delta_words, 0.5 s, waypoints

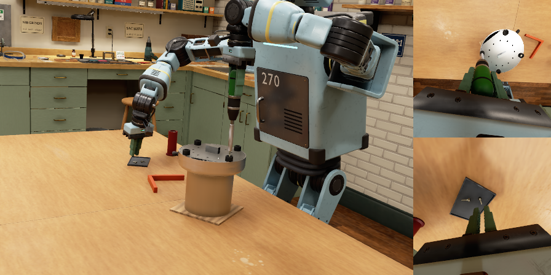R -241 525 1817, -15 98 15, -72 0 -69, 10. L 94 182 1322, 1 100 0, -35 1 94, 35. Base. Camera 572, 2 24 97, 100 -8 0

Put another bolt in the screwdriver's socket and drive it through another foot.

R right 0 tipaway 0 open 1 L down 7 tipaway 0 close 10 B500499500
